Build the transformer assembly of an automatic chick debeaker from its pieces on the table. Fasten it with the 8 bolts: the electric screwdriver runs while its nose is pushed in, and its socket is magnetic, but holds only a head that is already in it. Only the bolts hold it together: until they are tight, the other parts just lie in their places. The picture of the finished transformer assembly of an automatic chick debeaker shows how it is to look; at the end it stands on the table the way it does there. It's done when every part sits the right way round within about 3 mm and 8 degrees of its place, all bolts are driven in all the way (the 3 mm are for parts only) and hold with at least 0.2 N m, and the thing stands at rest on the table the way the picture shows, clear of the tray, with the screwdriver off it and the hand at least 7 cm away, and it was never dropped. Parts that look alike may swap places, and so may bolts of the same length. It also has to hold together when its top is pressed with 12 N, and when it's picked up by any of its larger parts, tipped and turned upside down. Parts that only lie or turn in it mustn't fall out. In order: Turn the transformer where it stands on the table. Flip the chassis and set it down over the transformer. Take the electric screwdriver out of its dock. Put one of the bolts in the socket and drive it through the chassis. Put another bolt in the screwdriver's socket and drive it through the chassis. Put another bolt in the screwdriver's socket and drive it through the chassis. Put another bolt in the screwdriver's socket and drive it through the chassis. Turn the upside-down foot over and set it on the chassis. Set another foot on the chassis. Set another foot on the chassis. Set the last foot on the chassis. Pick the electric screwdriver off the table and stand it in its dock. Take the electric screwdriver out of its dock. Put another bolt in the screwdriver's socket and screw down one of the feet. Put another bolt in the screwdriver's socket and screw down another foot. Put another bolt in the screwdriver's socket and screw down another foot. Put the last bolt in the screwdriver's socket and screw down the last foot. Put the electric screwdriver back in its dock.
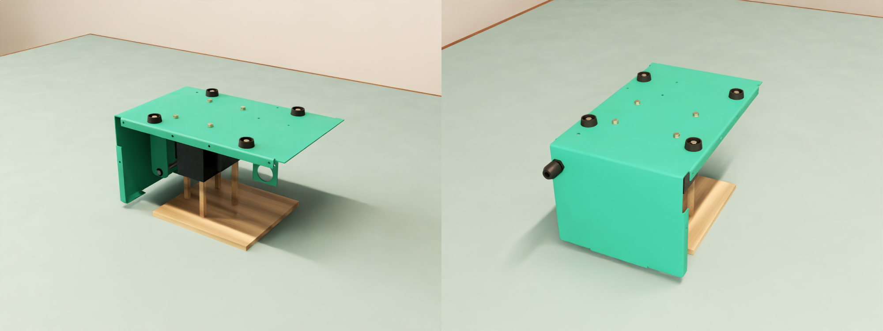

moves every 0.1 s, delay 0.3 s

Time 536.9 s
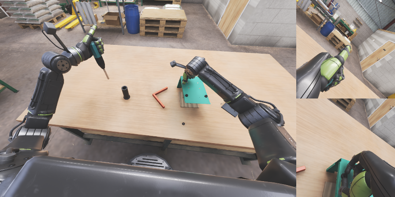C554 R559620370501600500536499593003t518534606i519560607m506545563r490543556l478542551e599585288 L454560372592512538538498408000t565404580i522464565m505466570r489466572l472460576e394599275 E506554

hold
hold
hold
R501500499
R501501499
hold
R500500499
R500500499
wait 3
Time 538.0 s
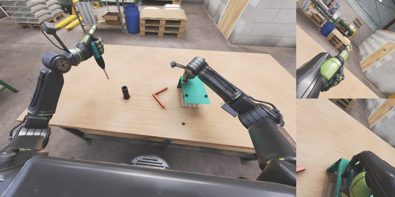C554 R560621371501600500536499593003t518534606i519560607m506545563r490543556l478542551e599585288 L454560372592512538538498408000t565404580i522464565m505466570r489466572l472460576e394599275 E506554

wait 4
Re492513498
hold
hold
Rt501505498
R501500498t500502499i500498499
Rt500499500i500501500
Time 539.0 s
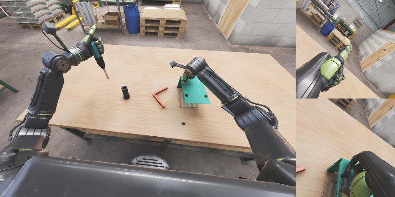C554 R559621371500600500536499593003t518534606i519560607m506545563r490543556l478542551e597588287 L454560372592512538538498408000t565404580i522464565m505466570r489466572l472460576e394599275 E506554

Rt500497501i500503500
R501500499t500495501i500505500
hold
Rt500496501
Rt500497500
hold
